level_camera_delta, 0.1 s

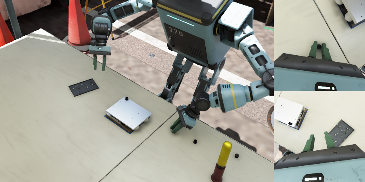R -199 991 1288, -6 82 -56, -99 0 12, 35. L 185 1118 967, -57 82 -9, -14 1 99, 16. Base. Camera 1136, 0 67 74, 100 0 0

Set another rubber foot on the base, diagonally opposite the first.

R500500500 L498489501500500500495
